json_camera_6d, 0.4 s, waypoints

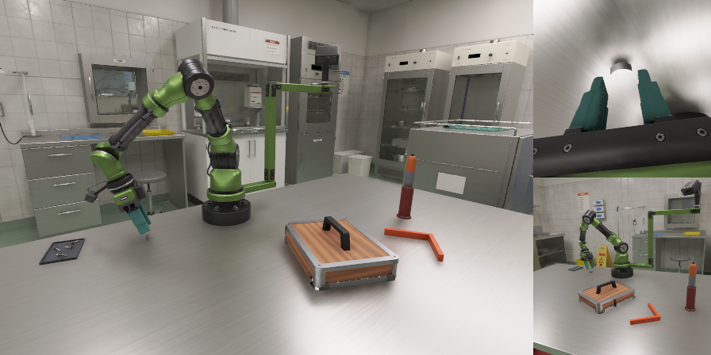R -351 137 821, 31 89 34, -33 -24 91, 38. Camera 386, 1 -97 -25
{"arm": {"position": [-0.351, 0.137, 0.821], "rotation": [-0.893, 0.397, -0.213, -0.326, -0.241, 0.914], "gripper": 0.038}}

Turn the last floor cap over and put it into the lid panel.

{"arm": {"position": [-0.347, 0.163, 0.828], "rotation": [-0.889, 0.397, -0.228, -0.339, -0.233, 0.912], "gripper": 0.038}}
